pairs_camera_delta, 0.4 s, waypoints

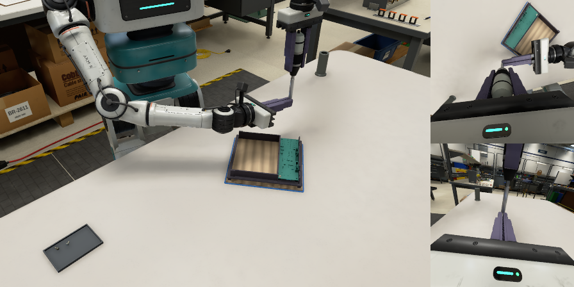R 227 -130 1154, 80 -25 55, 60 48 -64, 2. L 234 -233 1082, 2 80 60, -84 34 -43, 37. Base. Camera 718, -1 -79 -61

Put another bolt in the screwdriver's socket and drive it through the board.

R: rotation rx=+0.1 ry=+0.1 rz=-0.1 grip=+14 | L: position x=+0 y=+0 z=+0 rotation rx=-0.2 ry=-0.1 rz=+0.2 grip=-16
